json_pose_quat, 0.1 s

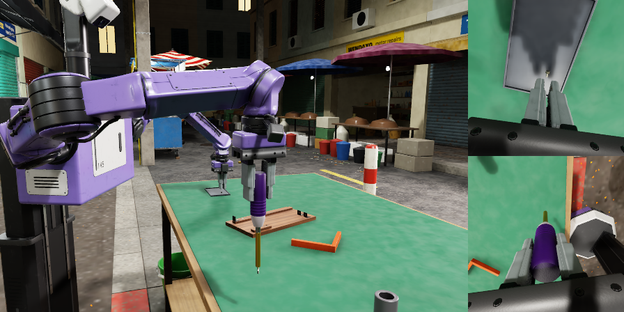R 563 -259 1023, -2 4 -100, -85 -53 -1, 31. L 339 699 801, 0 0 -100, 88 47 0, 8. Base. Camera 603 -950 1203, -12 98 -15, 99 12 0
{"right": {"position": [0.563, -0.259, 1.023], "rotation": [0.014, -0.874, 0.485, 0.019], "gripper": 0.031}, "left": {"position": [0.339, 0.699, 0.801], "rotation": [0.001, 0.516, 0.857, 0.001], "gripper": 0.008}, "base": [0.000, 0.000, 0.000]}

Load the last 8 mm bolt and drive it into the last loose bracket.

{"right": {"position": [0.563, -0.259, 1.024], "gripper": 0.022}, "left": {"position": [0.339, 0.699, 0.800], "rotation": [0.001, 0.514, 0.858, 0.001], "gripper": 0.009}}
